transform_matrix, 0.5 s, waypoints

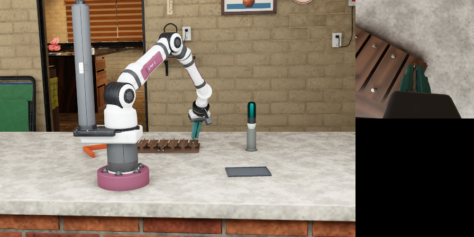R 505 -201 47, 49 20 -85, 41 -91 3, 5. Camera -1460 -347 487, 98 11 -18, 11 -99 -2
matrix: 0.770 0.414 0.485 0.505 0.365 -0.910 0.197 -0.201 0.523 0.025 -0.852 0.047; gripper: 0.005

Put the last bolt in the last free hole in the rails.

matrix: 0.770 0.413 0.486 0.505 0.364 -0.910 0.196 -0.200 0.523 0.026 -0.852 0.039; gripper: 0.000
